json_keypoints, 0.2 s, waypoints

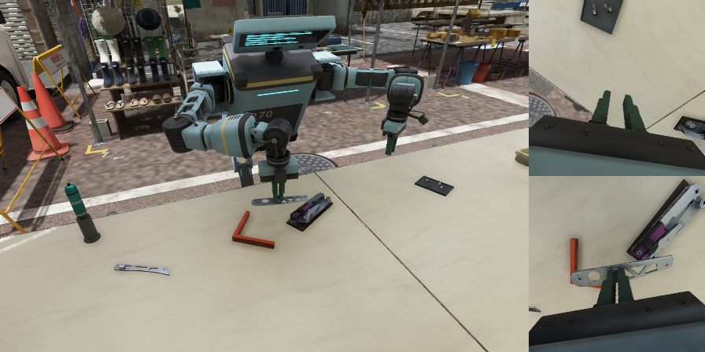R 563 -151 875, 0 0 -100, 19 98 0, 6. L 456 340 892, 0 0 -100, 53 -85 0, 24. Base. Camera 1265 -419 1413, -81 26 -52, 32 95 -3
{"right": {"points": [562.7, -150.9, 995.3, 560.2, -163.8, 875.3, 565.2, -138.1, 875.3]}, "left": {"points": [456.0, 339.8, 1012.4, 467.9, 321.3, 892.4, 444.7, 358.4, 892.4]}, "base": [0.0, 0.0, 0.000]}

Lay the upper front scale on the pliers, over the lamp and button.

{"right": {"points": [534.3, -79.2, 985.1, 537.2, -89.1, 865.2, 531.4, -70.0, 865.1]}, "left": {"points": [456.0, 340.1, 1013.2, 468.0, 321.0, 893.3, 444.7, 358.3, 893.1]}, "base": [0.0, -0.2, 0.000]}
